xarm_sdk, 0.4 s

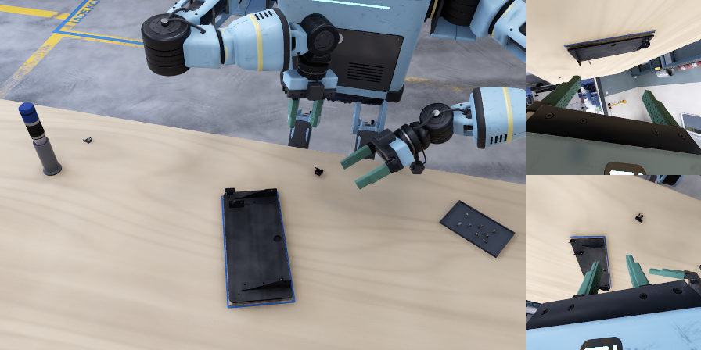R 297 -63 209, 19 -6 -98, -47 87 -15, 44. L 389 71 163, 49 -76 -42, 85 31 42, 110. Base. Camera 1185 43 959, -67 -15 -72, -23 97 1
right.set_servo_cartesian([296.7, -63.3, 209.3, -171.5, 7.8, -150.7])
right.set_gripper_position(342)
left.set_servo_cartesian([389.4, 70.7, 163.0, 135.5, 53.4, 71.9])
left.set_gripper_position(850)
base.move(0.0, 0.0, 0.0)

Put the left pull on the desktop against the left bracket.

right.set_servo_cartesian([269.0, -38.3, 182.1, -173.8, 14.6, -174.9])
left.set_servo_cartesian([389.2, 70.9, 162.8, 135.5, 53.4, 71.9])
base.move(0.0, -0.2, 0.0)
